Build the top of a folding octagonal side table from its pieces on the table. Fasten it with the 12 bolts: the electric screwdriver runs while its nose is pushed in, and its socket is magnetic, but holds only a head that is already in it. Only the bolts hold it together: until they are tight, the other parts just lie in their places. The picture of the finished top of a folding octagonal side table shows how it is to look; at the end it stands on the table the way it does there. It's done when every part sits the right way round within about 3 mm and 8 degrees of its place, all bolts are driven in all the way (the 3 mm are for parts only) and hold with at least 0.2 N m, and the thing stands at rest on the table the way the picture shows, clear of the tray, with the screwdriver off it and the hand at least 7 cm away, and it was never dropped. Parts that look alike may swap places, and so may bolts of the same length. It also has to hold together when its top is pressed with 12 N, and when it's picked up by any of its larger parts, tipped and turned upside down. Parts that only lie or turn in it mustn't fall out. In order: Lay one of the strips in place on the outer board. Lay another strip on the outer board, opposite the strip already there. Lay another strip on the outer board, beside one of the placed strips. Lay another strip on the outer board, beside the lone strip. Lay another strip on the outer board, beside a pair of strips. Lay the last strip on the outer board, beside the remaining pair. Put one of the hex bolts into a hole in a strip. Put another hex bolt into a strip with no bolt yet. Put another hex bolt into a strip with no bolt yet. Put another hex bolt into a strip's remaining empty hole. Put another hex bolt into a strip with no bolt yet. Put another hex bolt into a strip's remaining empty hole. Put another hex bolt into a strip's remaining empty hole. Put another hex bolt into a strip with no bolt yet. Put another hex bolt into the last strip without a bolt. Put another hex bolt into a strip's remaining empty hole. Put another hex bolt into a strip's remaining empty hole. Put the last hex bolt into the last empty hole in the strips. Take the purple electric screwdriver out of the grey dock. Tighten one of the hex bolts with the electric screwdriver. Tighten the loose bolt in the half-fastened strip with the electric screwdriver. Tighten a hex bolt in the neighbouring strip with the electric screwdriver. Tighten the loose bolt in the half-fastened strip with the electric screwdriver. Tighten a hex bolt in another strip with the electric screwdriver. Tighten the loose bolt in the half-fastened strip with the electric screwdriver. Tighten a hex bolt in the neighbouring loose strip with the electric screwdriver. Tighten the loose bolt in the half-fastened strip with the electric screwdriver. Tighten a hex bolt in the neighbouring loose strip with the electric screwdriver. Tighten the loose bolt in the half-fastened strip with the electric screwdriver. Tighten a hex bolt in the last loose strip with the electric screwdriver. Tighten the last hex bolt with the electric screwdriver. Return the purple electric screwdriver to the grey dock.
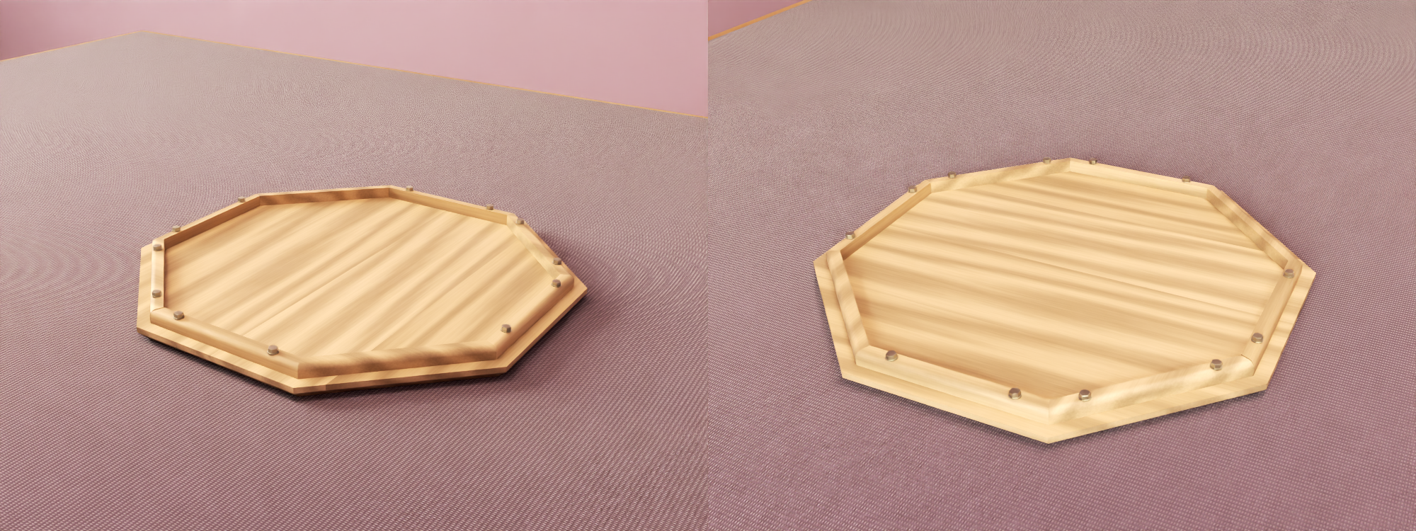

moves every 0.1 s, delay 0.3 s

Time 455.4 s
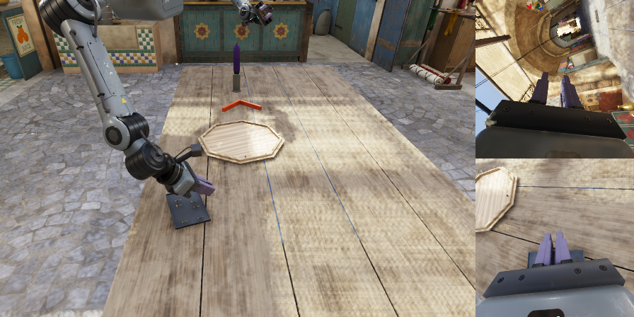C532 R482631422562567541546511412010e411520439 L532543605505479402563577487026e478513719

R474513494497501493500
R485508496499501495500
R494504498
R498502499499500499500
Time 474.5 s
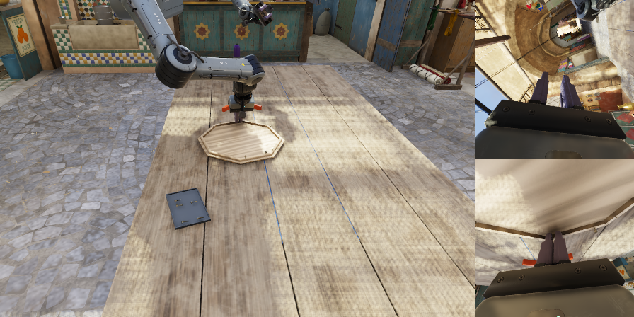C532 R503640551490589543402499479006e459560471 L532543605505479402563577487026e478513719

hold
R500500500
hold
hold
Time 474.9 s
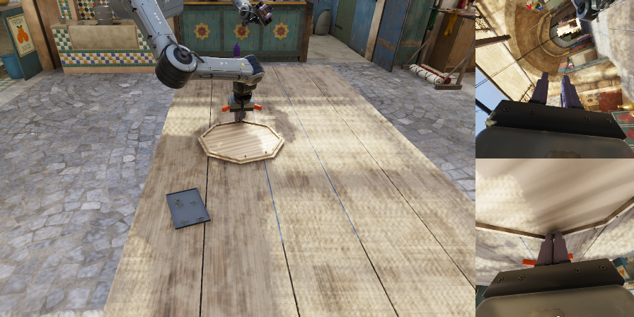C532 R503640551490589543402499479006e459560471 L532543605505479402563577487026e478513719

hold
R500500499
R501501499
R501501500
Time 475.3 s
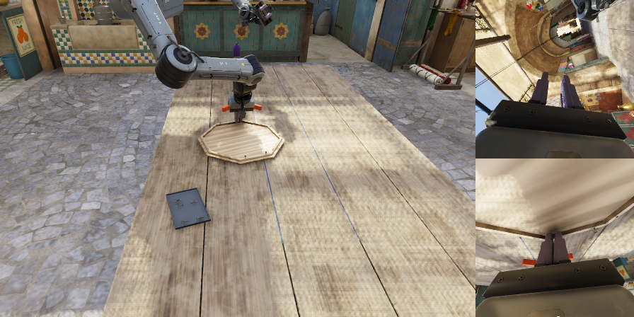C532 R503640551490589543402499479006e459560471 L532543605505479402563577487026e478513719

R500501501
hold
R500502500
R500503500
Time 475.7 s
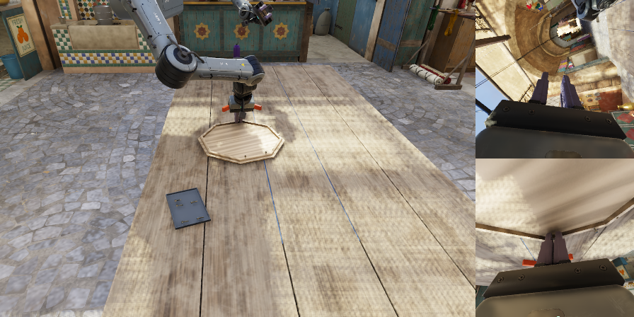C532 R503641551489589543402499479006e459560471 L532543605505479402563577487026e478513719

R500503500
R500503500500501500514
R500502500500501500510
hold
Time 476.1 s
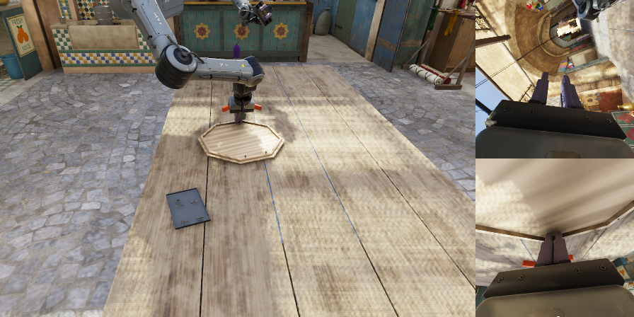C532 R503642551490589543402499479006e459560471 L532543605505479402563577487026e478513719

hold
hold
hold
R500500500
